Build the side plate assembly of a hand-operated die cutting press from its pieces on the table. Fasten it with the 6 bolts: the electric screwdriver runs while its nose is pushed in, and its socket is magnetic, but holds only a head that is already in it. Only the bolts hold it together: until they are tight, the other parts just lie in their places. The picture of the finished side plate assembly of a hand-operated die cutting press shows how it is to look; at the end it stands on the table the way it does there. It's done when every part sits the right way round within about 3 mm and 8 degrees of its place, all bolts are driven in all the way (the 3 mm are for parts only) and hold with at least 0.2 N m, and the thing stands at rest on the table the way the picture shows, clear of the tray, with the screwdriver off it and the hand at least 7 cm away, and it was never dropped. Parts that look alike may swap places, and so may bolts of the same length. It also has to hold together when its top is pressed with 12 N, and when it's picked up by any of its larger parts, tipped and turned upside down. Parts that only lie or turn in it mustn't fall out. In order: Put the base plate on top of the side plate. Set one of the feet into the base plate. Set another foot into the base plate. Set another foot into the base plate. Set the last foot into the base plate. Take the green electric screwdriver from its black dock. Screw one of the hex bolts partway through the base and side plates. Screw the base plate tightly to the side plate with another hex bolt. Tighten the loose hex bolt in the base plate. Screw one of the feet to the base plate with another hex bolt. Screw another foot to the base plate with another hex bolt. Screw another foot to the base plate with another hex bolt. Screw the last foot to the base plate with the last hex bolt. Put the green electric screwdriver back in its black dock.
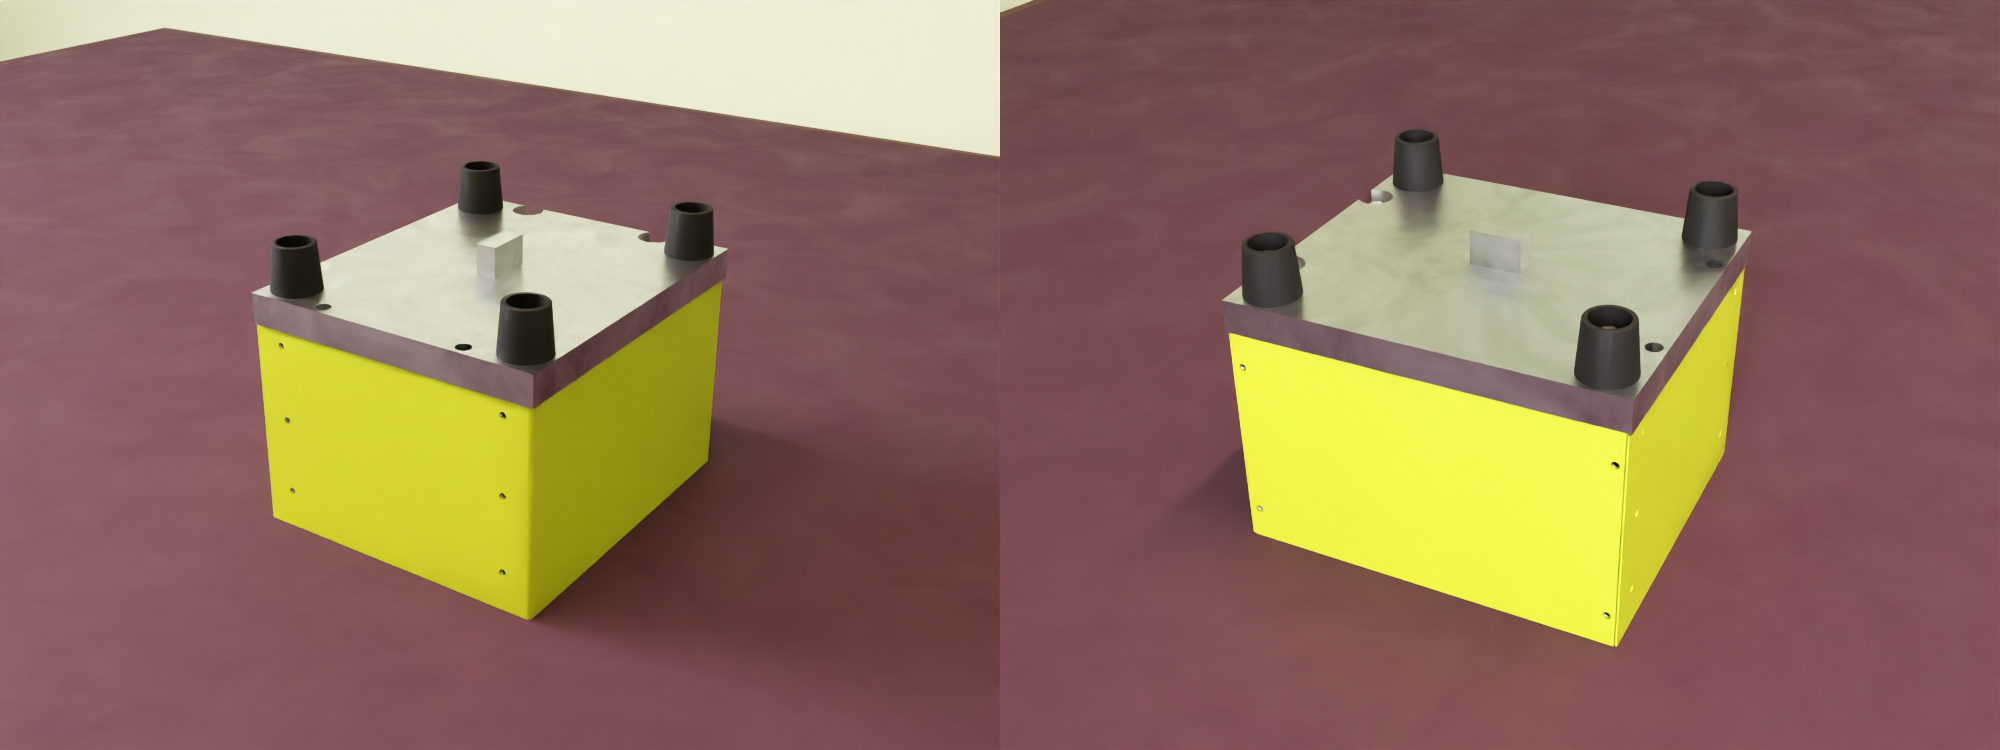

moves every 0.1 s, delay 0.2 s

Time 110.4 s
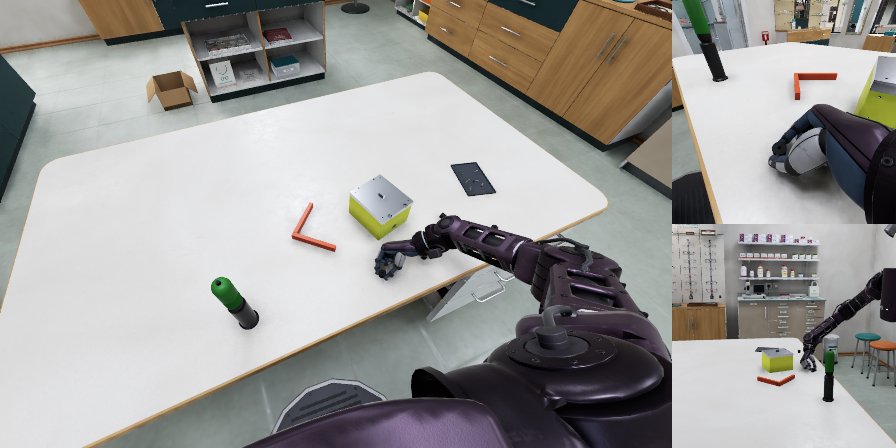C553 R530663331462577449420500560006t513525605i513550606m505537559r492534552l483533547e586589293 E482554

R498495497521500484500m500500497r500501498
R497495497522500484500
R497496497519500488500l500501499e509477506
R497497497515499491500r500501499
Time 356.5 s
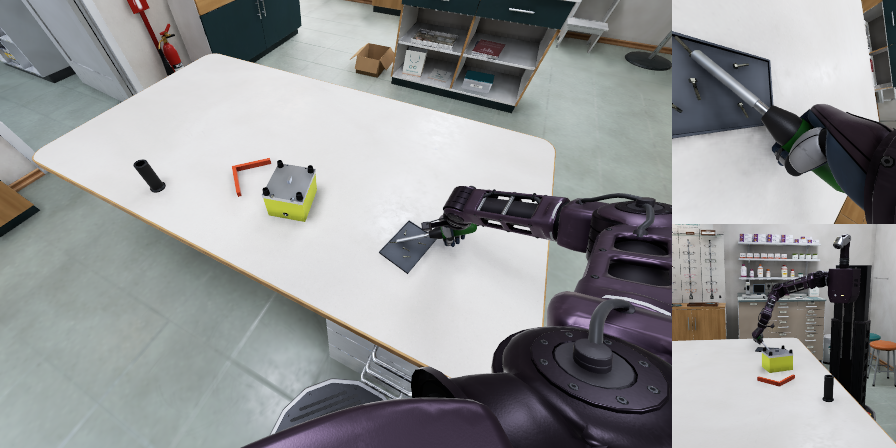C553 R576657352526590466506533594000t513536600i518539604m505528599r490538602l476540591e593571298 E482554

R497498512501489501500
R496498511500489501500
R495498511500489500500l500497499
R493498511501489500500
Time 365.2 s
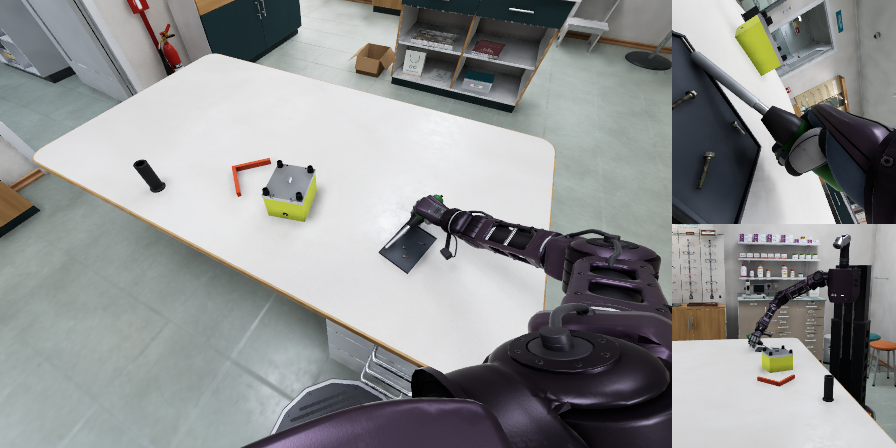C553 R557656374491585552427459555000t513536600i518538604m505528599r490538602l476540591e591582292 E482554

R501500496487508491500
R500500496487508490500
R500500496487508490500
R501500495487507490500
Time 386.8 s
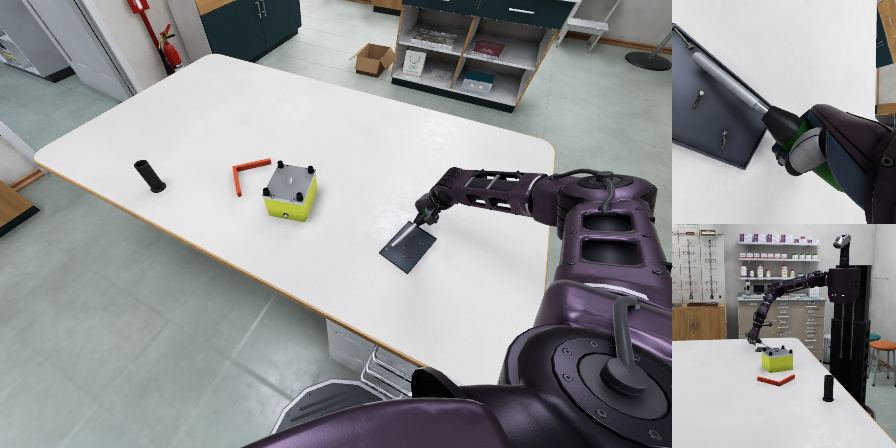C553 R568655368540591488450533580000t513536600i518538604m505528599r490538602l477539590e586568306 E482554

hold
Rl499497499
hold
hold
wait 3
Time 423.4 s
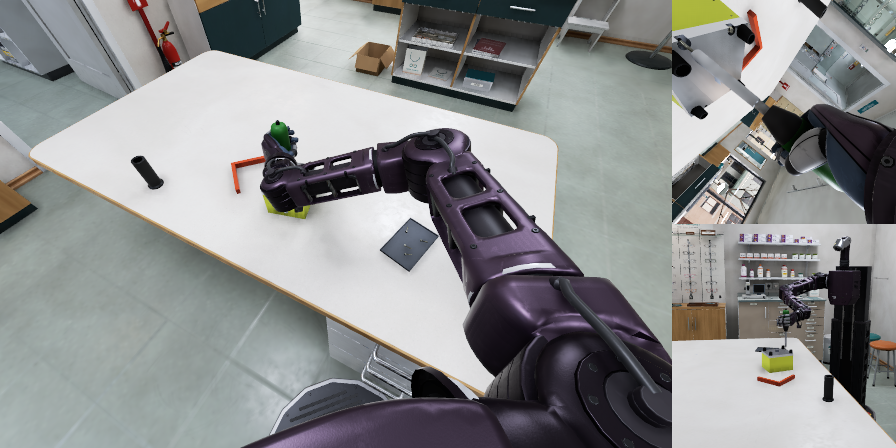C553 R474600386545514588411509544000t512537600i518538604m505528599r490538602l476540590e536566326 E482554

hold
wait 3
R499499499
R499500499
R499501499
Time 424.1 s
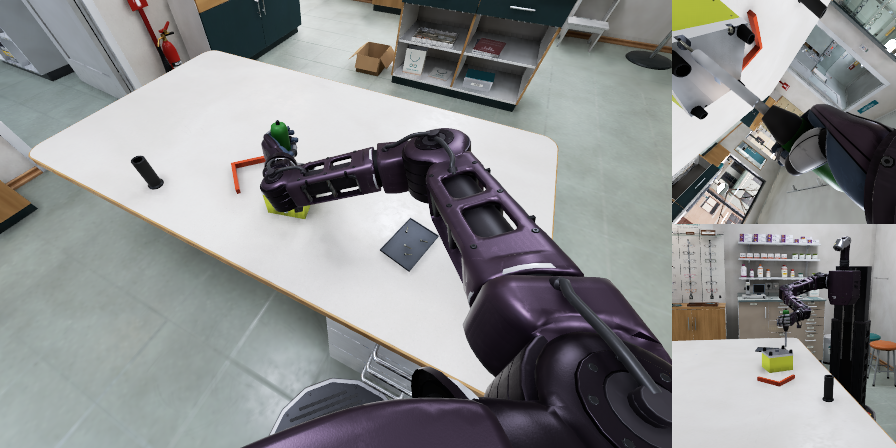C553 R474600386545514588411509544000t512537600i518538604m505528599r490538602l476540590e536566326 E482554

hold
R499500498
R499501498
hold
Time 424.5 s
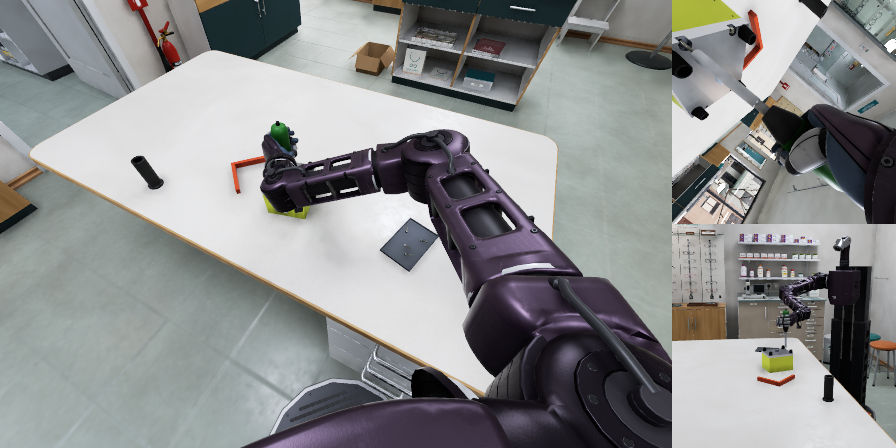C553 R474601386545514588411509544000t512537600i518538604m505528599r490538602l476540590e535566326 E482554

R500501499
hold
R500501499
R499501498
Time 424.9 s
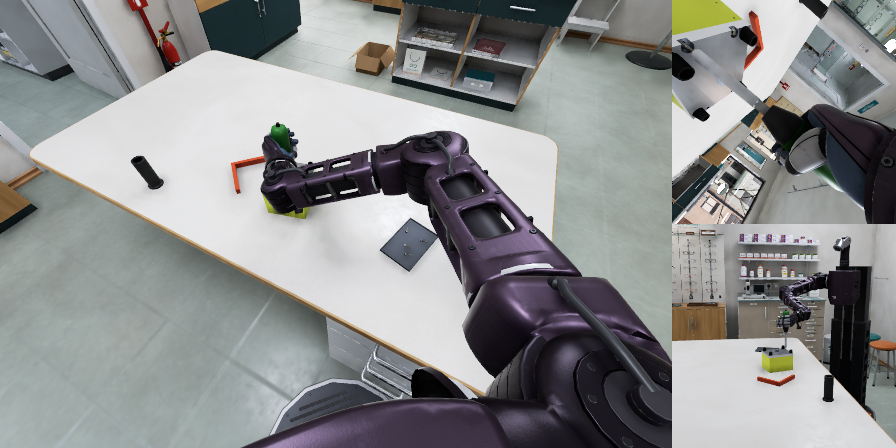C553 R474602386545514588411509544000t512537600i518538604m505528599r490538602l476540590e535567326 E482554

R499501498
hold
hold
hold
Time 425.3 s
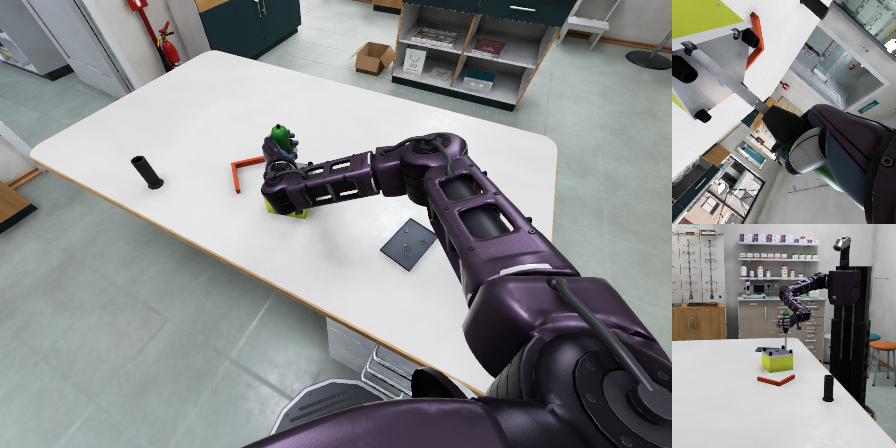C553 R474603386545514588411509544000t512537600i518538604m505528599r490538602l476540590e535567325 E482554

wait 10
R499500498
hold
R499501499
hold
R499500499
R500500498
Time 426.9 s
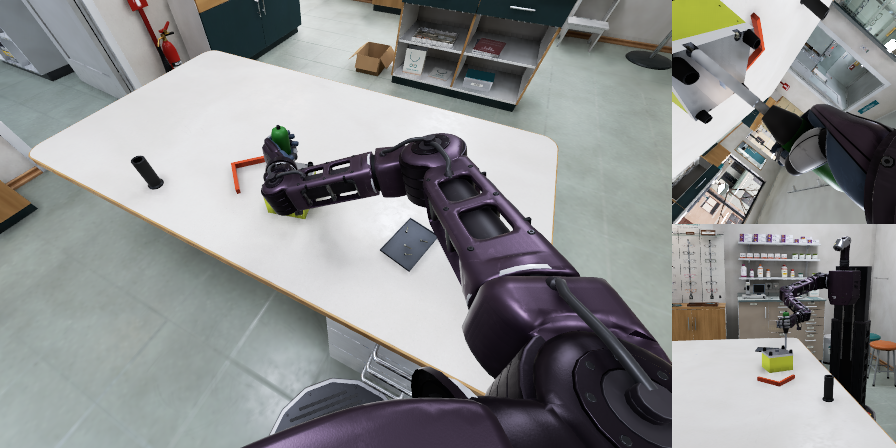C553 R474604387545514588411509544000t512537600i518538604m505528599r490538602l476540590e535568325 E482554

R500501498
R500501499
R499501499
R499499498
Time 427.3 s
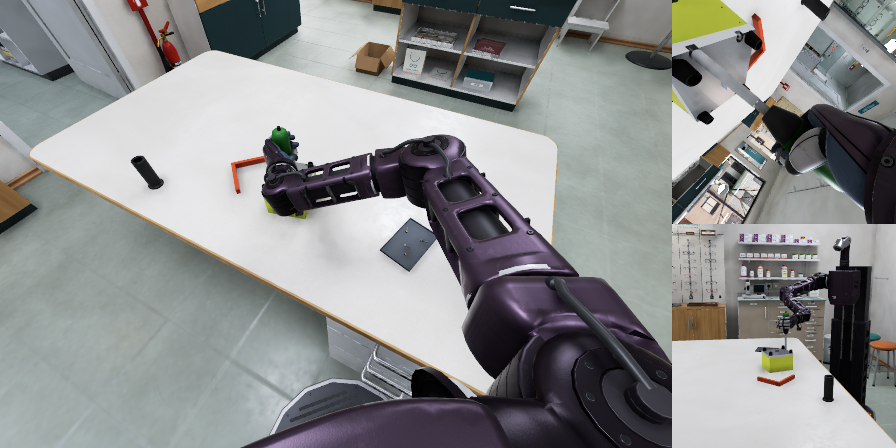C553 R474604387545514588411508544000t512537600i518538604m505528599r490538602l476540590e535568325 E482554

hold
hold
hold
hold
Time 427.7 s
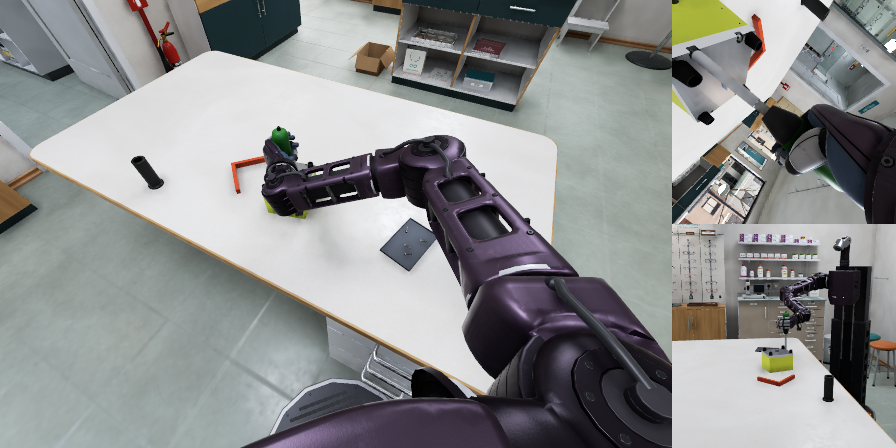C553 R474604387545514588411509544000t512537600i518538604m505528599r490538602l476540590e535568325 E482554

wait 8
R500499499
R502499500500500502500
R504499501499500504500
R501500503496500502500
R497500504495500499500
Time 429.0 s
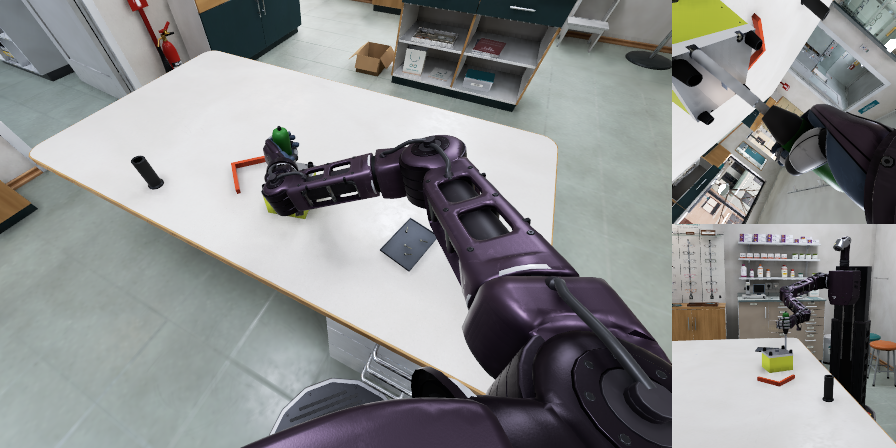C553 R475604387545515588411507544000t512537600i518538604m505528599r490538602l476540590e536568325 E482554

R492499503497500495500
R488498499499500492500
R487498495502500491500
R489497492505500492500
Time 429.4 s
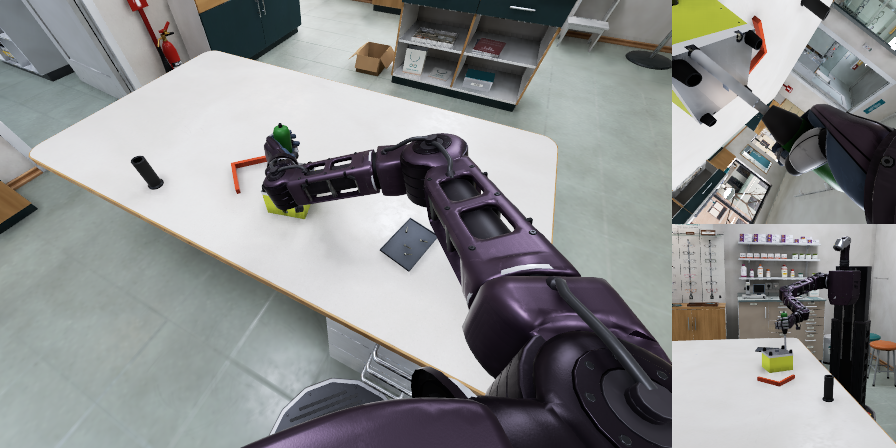C553 R473605389545518587411512544000t512537600i518538603m505528599r490538602l476541591e533567325 E482554

R492497489507499494500
R494498488508499496500
R497498487509500499500
R500498486509500501500
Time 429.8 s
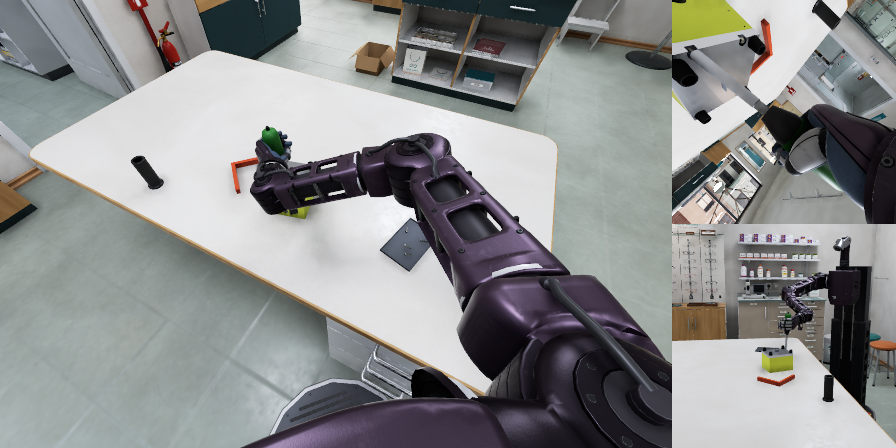C553 R470604386546507589412519544000t512537600i518538604m505528599r490538602l476541591e529568325 E482554

R501499487508499504500e509521494
R506499490507499506500e518534490
R511499493505500508500e520531490
R513499495504500509500
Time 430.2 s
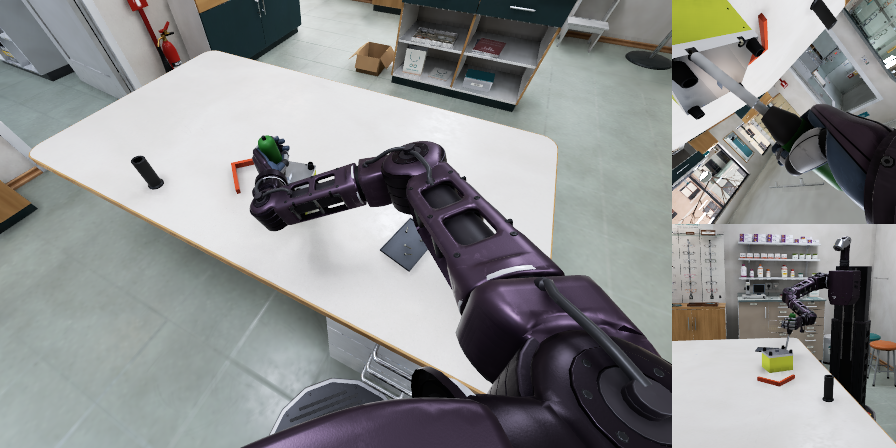C553 R470603381545497589411511545000t512537600i518538603m505528599r490538602l476541591e532576323 E482554

R511500499501499510500e516512495
R511501502498499509500
R510501505495500508500e514506496
R508501507493500506500
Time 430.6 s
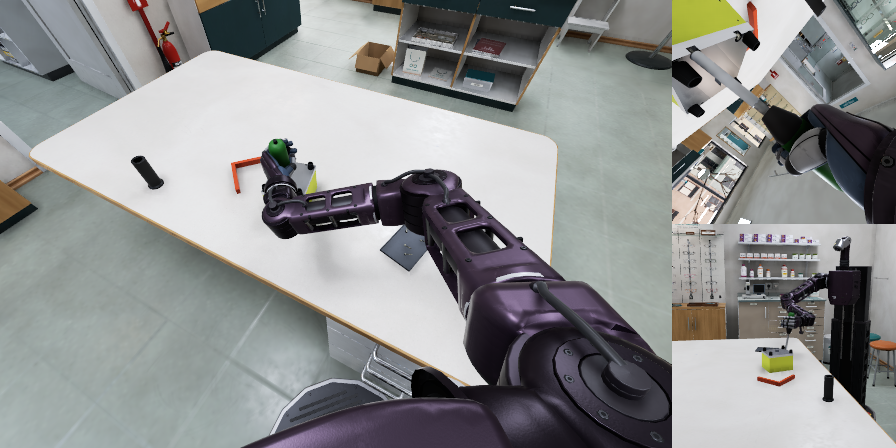C553 R475603380545500589411498545000t512537600i518538603m505528599r490538602l476541591e539581321 E482554

R504501509492500504500e507502499
R501501510491499502500
R498501511491499499500l500497499
R495501510491499496500
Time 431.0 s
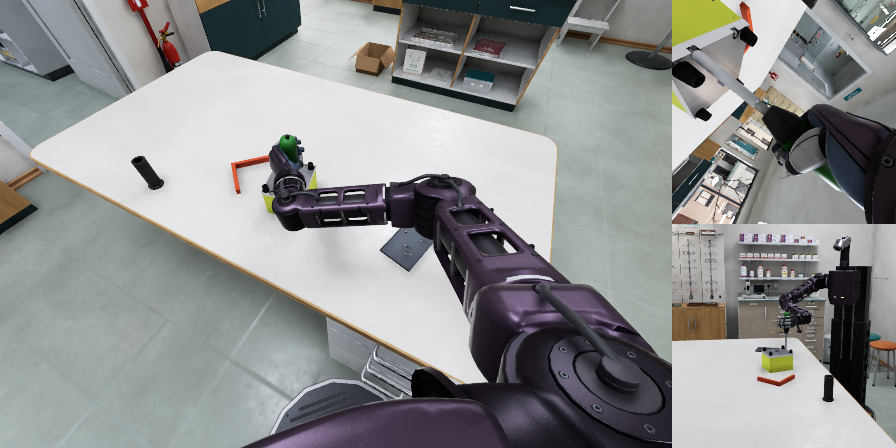C553 R477604384544512589411496545000t512537600i518538603m505528599r490538602l476541591e542582320 E482554

R492501508493500494500
R490500505495500493500
R489499500499499493500
R491498496502499494500l499498500
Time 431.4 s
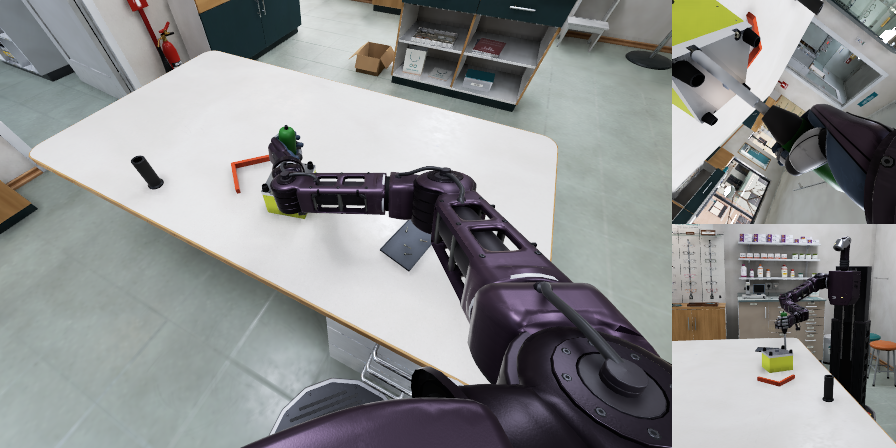C553 R476605388545519587411506544000t512537600i518538603m505528599r490538602l476540590e538579322 E482554

R497498494504500498500
R502498494504500501500
R503498495503500502500
Rl500497499
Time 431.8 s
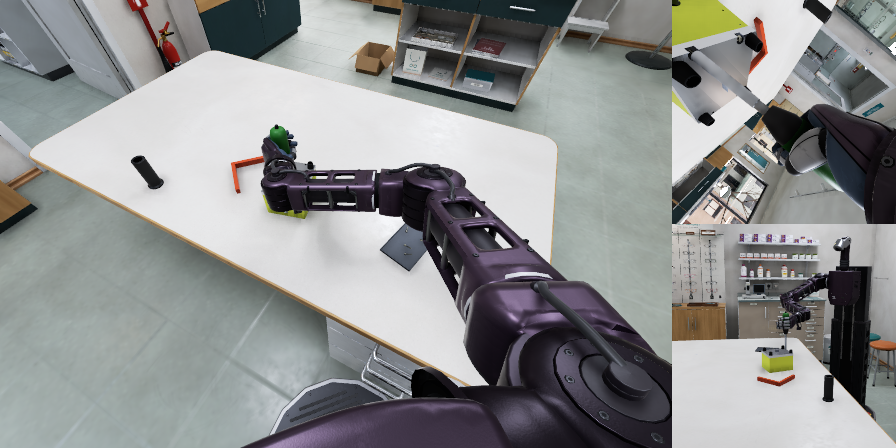C553 R474604387545515588411510544000t512537600i518538603m505528599r490538602l476541591e537579322 E482554

hold
hold
hold
R499499499
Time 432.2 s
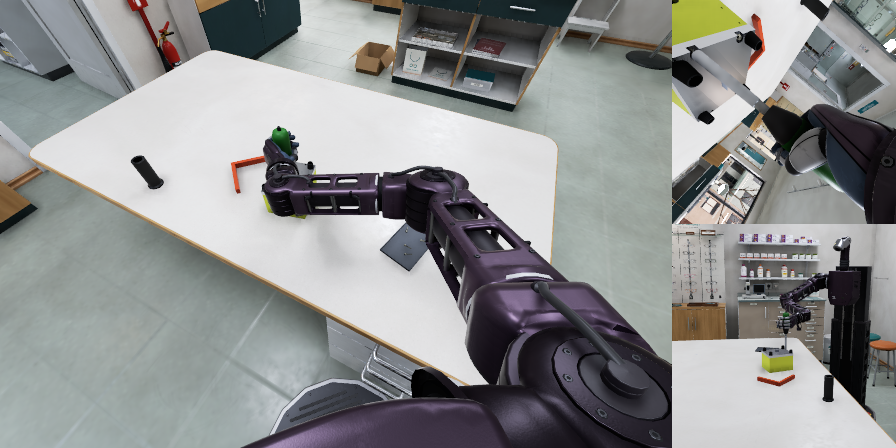C553 R474604386545514588411508544000t512537600i518538603m505528599r490538602l476540591e538579321 E482554

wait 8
R500499499499500501500
R504500502497500503500
R505501506495500504500
R503502509492500502500
R498502509491500499500
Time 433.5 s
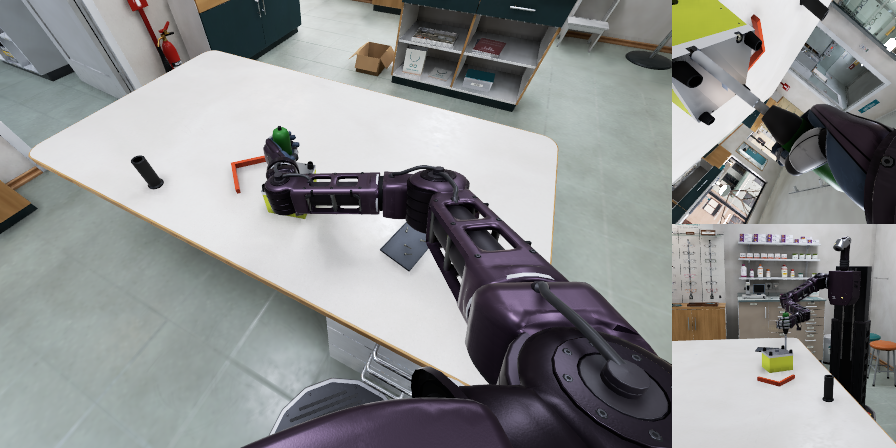C553 R475604387544517588410507544000t512537600i518538603m505528599r490538602l476540591e539579322 E482554

R492501505494500494500
R489499501498500491500
R488498497502499490500
R488498494504499491500
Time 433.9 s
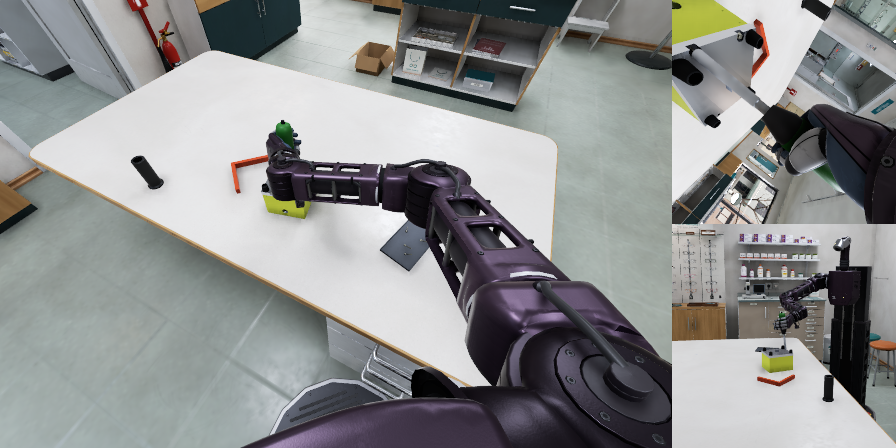C553 R474605391545524586411515543000t512537600i518538603m505528599r490538602l476540591e535577323 E482554

R490497492506499493500
R491497489507499494500
R493497488509499495500
R495497487510500497500
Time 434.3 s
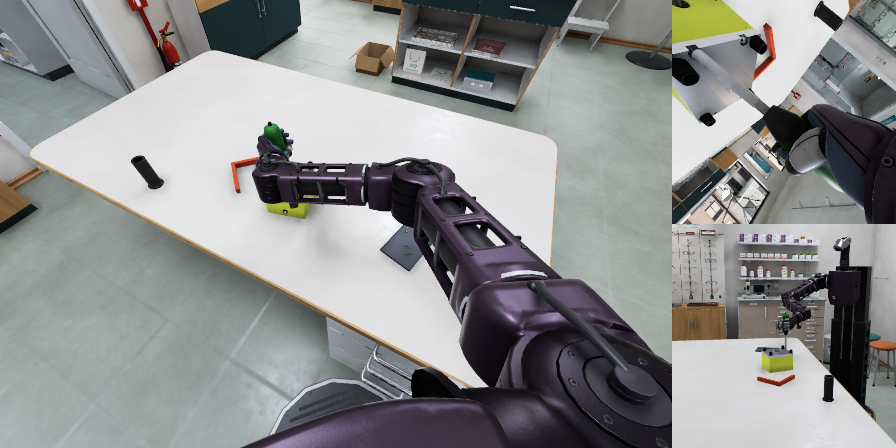C553 R470604389547514587413522543000t512537600i518538603m505528599r490538602l476540591e531577322 E482554

R498497487510500500500
R501498487510499502500
R504498487509499504500
R506499489508500506500
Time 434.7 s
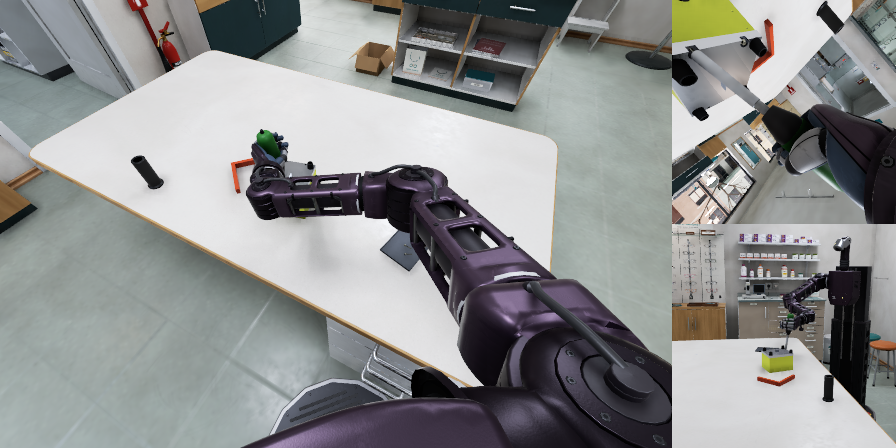C553 R469603384546501589413519545000t512537600i518538603m505528599r490538602l476540591e531580321 E482554

R508499491507500508500e512513494
R510500493505499509500
R511500496503499509500e516513493
R512500499501499510500
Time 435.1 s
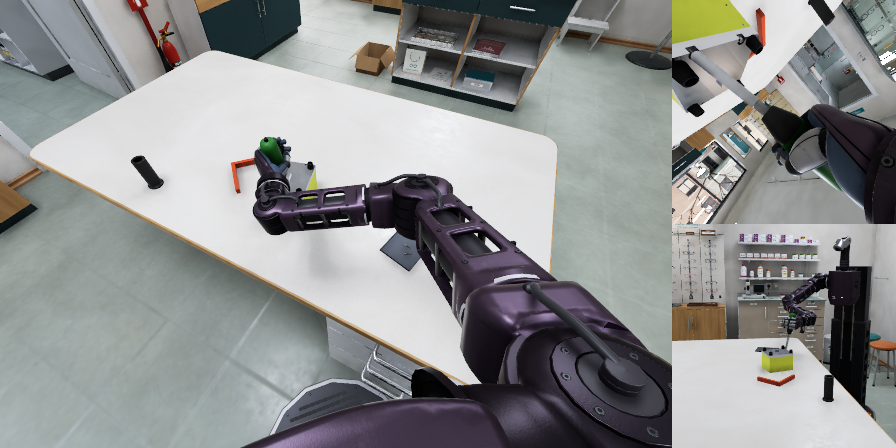C553 R471602380546496589411507546000t512537600i518538603m505528599r490538602l476540591e536584319 E482554

R511501501498500510500e515509494
R510501504496499509500
R509501507494499507500
R507502509493499506500
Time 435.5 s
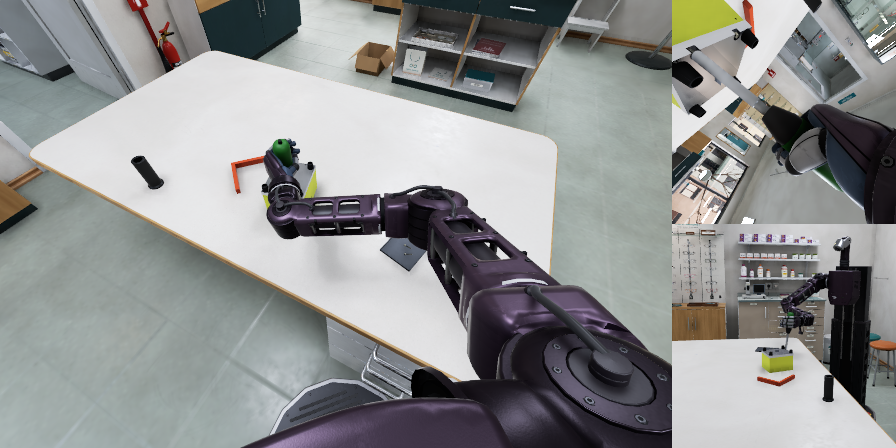C553 R476603380545502589411495545000t512537600i518538603m505528599r490538602l476540591e541587317 E482554

R505502510492500504500
R503502510491500502500
R500502511490499500500
R497502511491499498500
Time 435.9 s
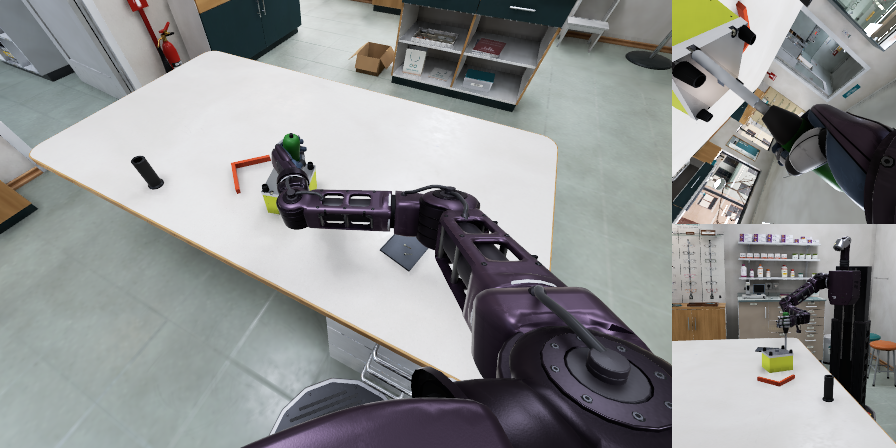C553 R479604384543515589411493545000t512537600i518538603m505528599r490538602l476540591e544586318 E482554

R494502510492499496500
R492501507492499494500
R490500506494500493500
R489500503497500492500
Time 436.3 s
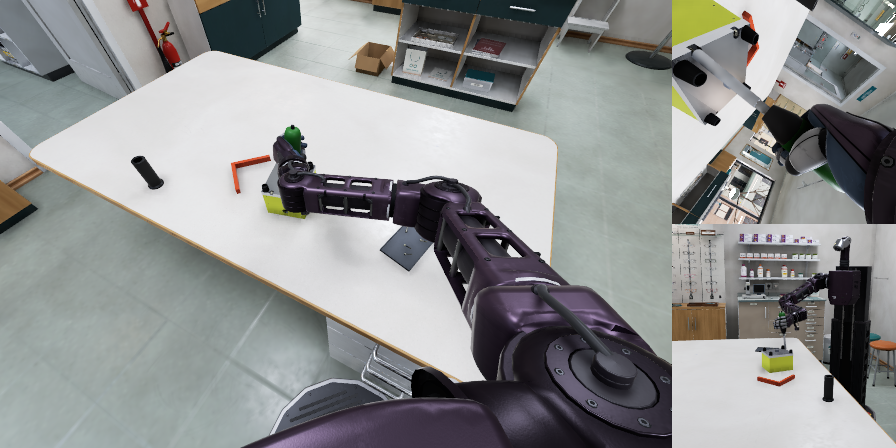C553 R478606389543525587410502544000t512537600i518538603m505528599r490538602l476540591e541582320 E482554

R489498497502499492500
R491497491506499494500
R497497489509500498500
R501497489509500501500
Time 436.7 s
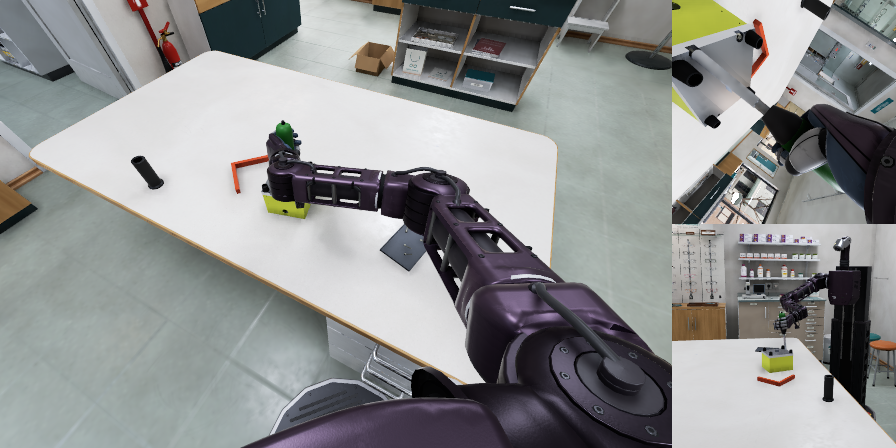C553 R474605390545522587411512543000t512537600i518538603m505528599r490538602l476540591e537581321 E482554

hold
hold
hold
hold
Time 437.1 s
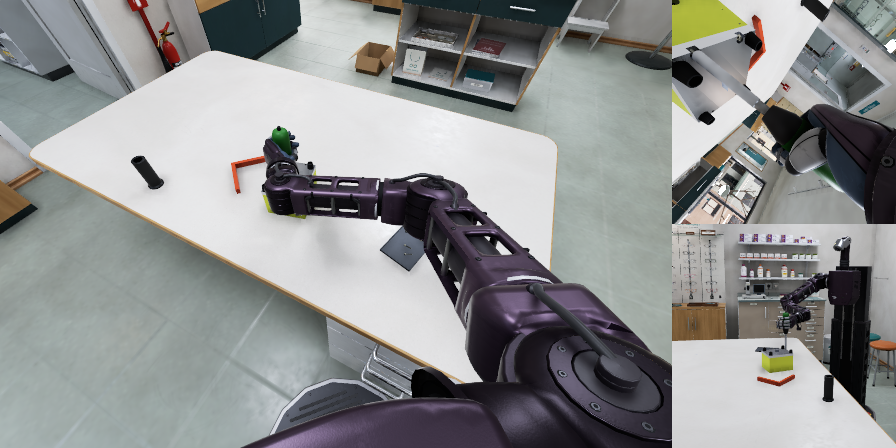C553 R474604387545515588411508544000t512537600i518538603m505528599r490538602l476540591e538583320 E482554

hold
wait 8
R499501499
R499502499
R499503498
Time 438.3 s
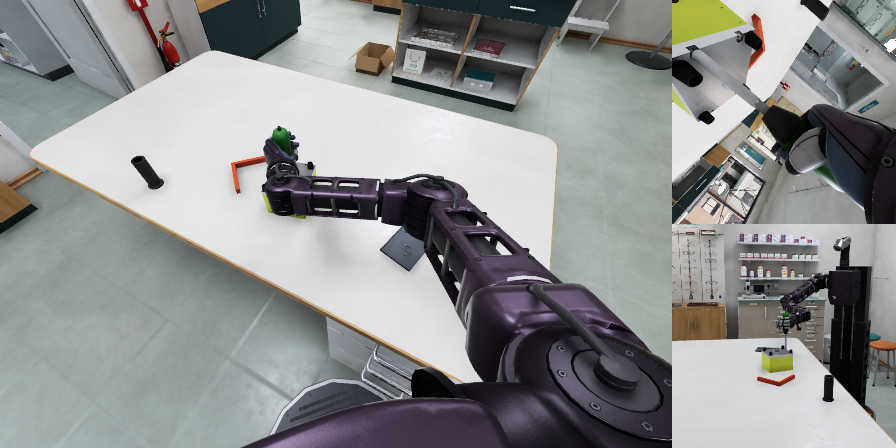C553 R474604387545514588411508544000t512537600i518538603m505528599r490538602l476540591e538583320 E482554

R499504499
hold
R499503499
hold
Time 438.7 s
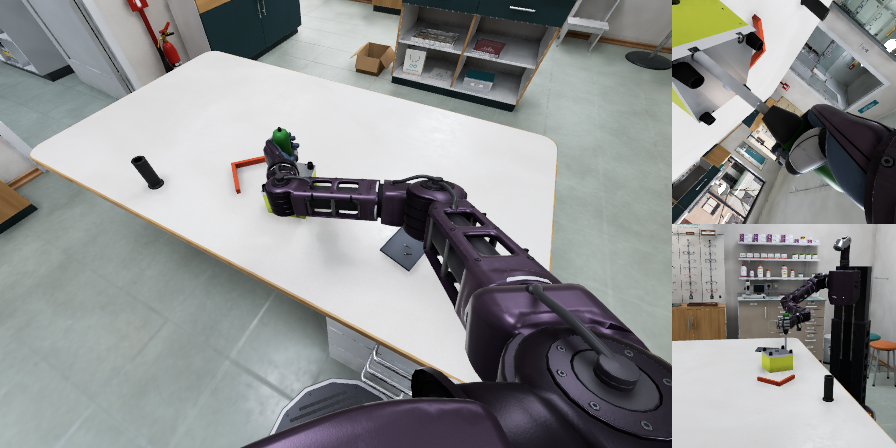C553 R474605387545514588411508544000t512537600i518538603m505528599r490538602l476540591e538583320 E482554

hold
hold
hold
hold
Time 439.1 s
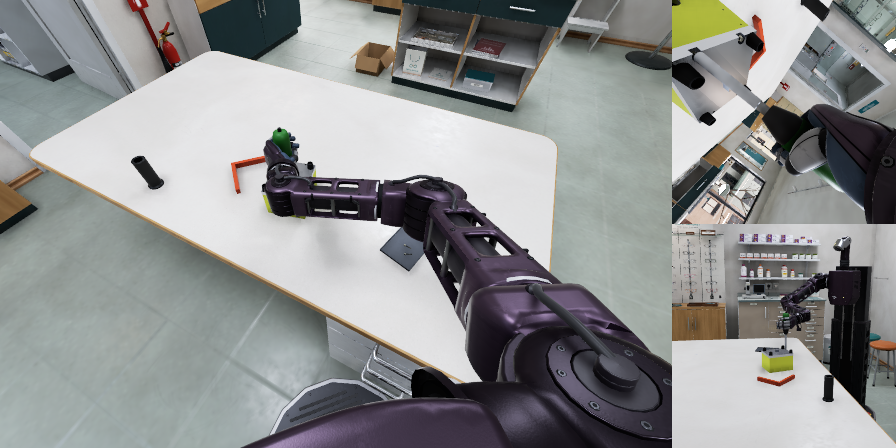C553 R474605387545515588411508544000t512537600i518538603m505528599r490538602l476540591e538583320 E482554

hold
hold
hold
hold
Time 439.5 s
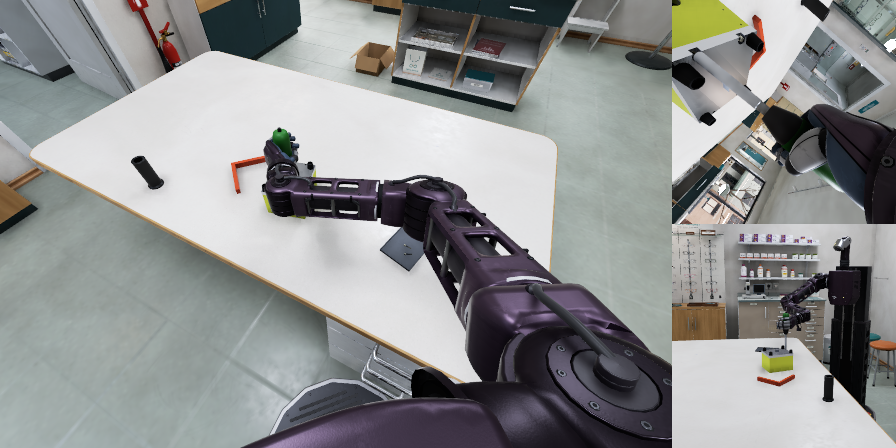C553 R474605387545515588411508544000t512537600i518538603m505528599r490538602l476540591e538583320 E482554

hold
hold
hold
R499503498
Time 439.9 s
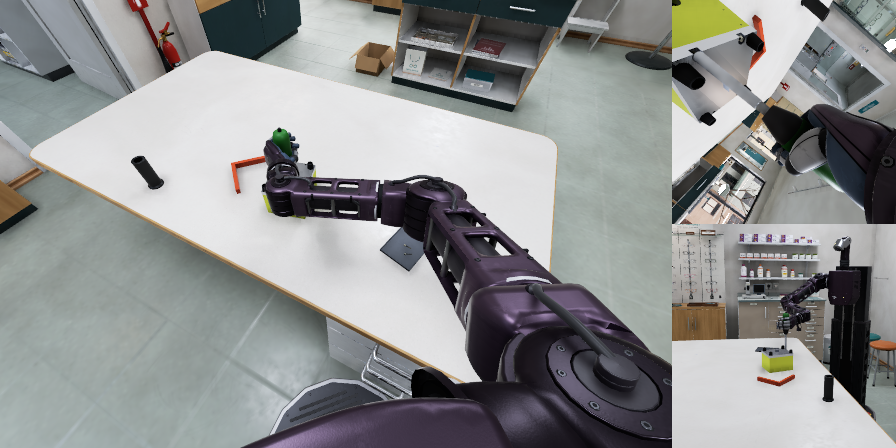C553 R474605387545515588411508544000t512537600i518538603m505528599r490538602l476540591e538583320 E482554

hold
hold
R498502499
hold
